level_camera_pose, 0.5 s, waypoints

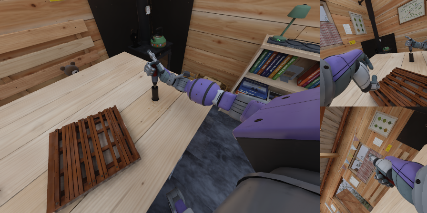R -80 262 432, -83 -26 -49, -41 -30 86, 0, tips 65 95 80, 21 33 66, 5 32 66, -12 32 65. L -424 256 92, 34 83 44, 11 43 -89, 11, tips 18 -28 106, 17 -65 108, 6 -43 74, -10 -40 66. Base. Head -32 51. Camera 487, 0 77 63, 100 0 0
R480565358417474451459470586000t500500500i500500500m500500500r500500500 L394564273534583544511543411011t500500500i500500500m500500500r500500500 B500500500 E500500

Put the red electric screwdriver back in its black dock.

R480568358417474450458470586000t498501500i500501498m500504494r500504493 Li500500499
